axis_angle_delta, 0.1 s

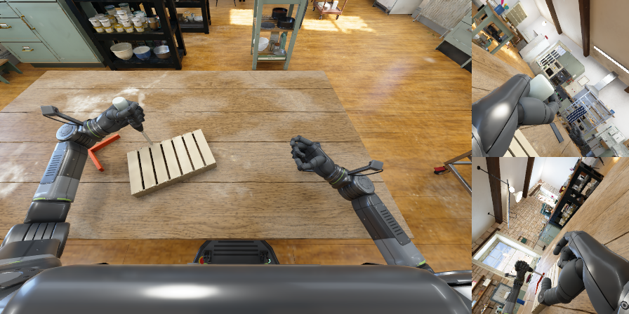R 373 -170 925, -6 98 21, 100 6 0, 30, tips 16 16 107, 16 78 107, 6 44 74, -10 40 66, -21 39 59. L 469 288 991, -26 -96 10, -96 24 -15, 0, tips 35 -63 103, 20 -37 69, 6 -35 69, -9 -31 64, -22 -30 62. Base. Head 0 53. Camera 102 1 1325, 53 0 -85, 0 -100 0

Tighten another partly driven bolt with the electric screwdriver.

right position: 0.0 0.0 0.0; rotation: 0.94 -0.32 -0.09 0.1; gripper: 2.9; thumb: -0.1 0.0 0.0; index: 0.0 0.0 0.0; middle: 0.0 0.0 0.0; ring: 0.0 0.0 0.0; little: 0.1 0.0 0.0
left position: 0.0 0.0 -0.2; rotation: 0.80 -0.61 -0.01 0.4; thumb: -0.1 -0.2 -0.1; index: 0.1 -0.9 -1.3; middle: 0.0 -1.1 -0.9; ring: -0.1 -1.2 -1.1; little: 0.0 -1.1 -1.5
base: 0.0 0.0 0.0
